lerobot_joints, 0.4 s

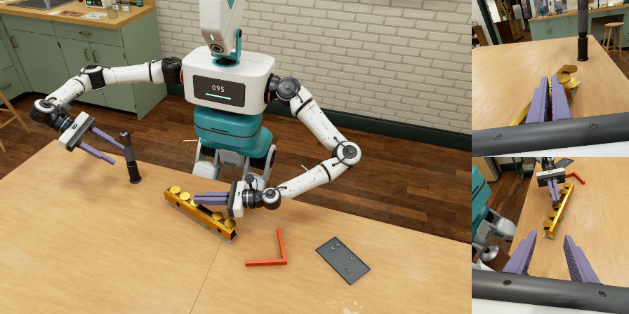R joints 85 64 -80 78 -38 90 -66, 459 -251 215, -15 81 -56, 97 0 -26, 50. L joints 45 57 -75 105 -20 29 -105, 438 36 82, 20 -96 -17, -98 -21 1, 6. Torso joints 283. Base. Camera 1102 401 895, -73 -25 -64, -34 94 2
{"right_j1.pos": 84.5, "right_j2.pos": 64.3, "right_j3.pos": -79.5, "right_j4.pos": 78.1, "right_j5.pos": -37.9, "right_j6.pos": 90.1, "right_j7.pos": -66.1, "right_grip.pos": 39, "left_j1.pos": 45.3, "left_j2.pos": 56.6, "left_j3.pos": -75.4, "left_j4.pos": 104.7, "left_j5.pos": -20.4, "left_j6.pos": 29.0, "left_j7.pos": -105.1, "left_grip.pos": 5, "t1.pos": 282.5, "forward.pos": 0.0, "left.pos": 0.0, "turn_left.pos": 0.0}

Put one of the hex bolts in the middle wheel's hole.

{"right_j1.pos": 84.6, "right_j2.pos": 64.2, "right_j3.pos": -79.6, "right_j4.pos": 78.1, "right_j5.pos": -38.0, "right_j6.pos": 90.1, "right_j7.pos": -66.0, "right_grip.pos": 39, "left_j1.pos": 45.5, "left_j2.pos": 56.3, "left_j3.pos": -75.6, "left_j4.pos": 104.1, "left_j5.pos": -21.0, "left_j6.pos": 29.6, "left_j7.pos": -105.2, "left_grip.pos": 0, "t1.pos": 282.5, "forward.pos": 0.0, "left.pos": 0.0, "turn_left.pos": 0.0}
